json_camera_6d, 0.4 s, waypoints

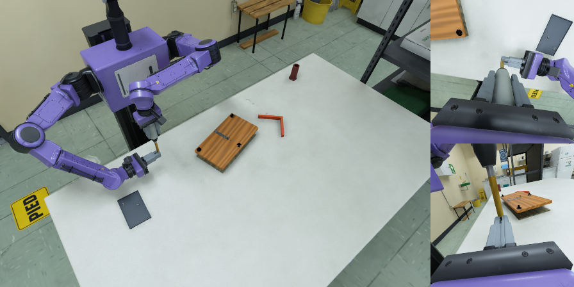R -258 48 1201, 78 -47 41, 63 62 -47, 3. L -252 -45 1088, 1 62 79, -79 48 -37, 32. Base. Camera 1088, 0 -61 -79
{"right": {"position": [-0.258, 0.048, 1.201], "rotation": [0.036, -0.623, -0.781, 0.625, 0.624, -0.469], "gripper": 0.003}, "left": {"position": [-0.252, -0.045, 1.088], "rotation": [0.609, 0.621, -0.493, -0.793, 0.483, -0.372], "gripper": 0.032}, "base": [0.000, 0.000, 0.000]}

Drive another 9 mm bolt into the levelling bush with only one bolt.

{"right": {"position": [-0.258, 0.047, 1.201], "rotation": [0.031, -0.623, -0.782, 0.627, 0.621, -0.470], "gripper": 0.006}, "left": {"position": [-0.251, -0.041, 1.094], "rotation": [0.615, 0.619, -0.489, -0.789, 0.486, -0.377], "gripper": 0.000}, "base": [0.000, 0.000, 0.000]}
